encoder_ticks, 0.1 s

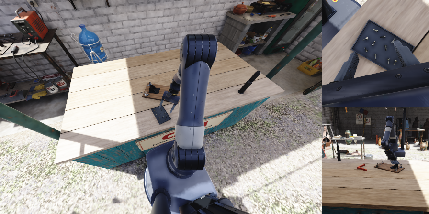R joints 18 44 95 22 69 1, 400 -32 831, -30 47 -83, 57 79 23, 74. Torso joints 455. Base. Camera 9 131 1469, 54 -18 -82, -31 -95 0
2258,2550,3134,2294,2832,2055,74,455,0,0,2048

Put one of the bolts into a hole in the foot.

2291,2577,3117,2328,2878,2087,68,455,0,0,2048
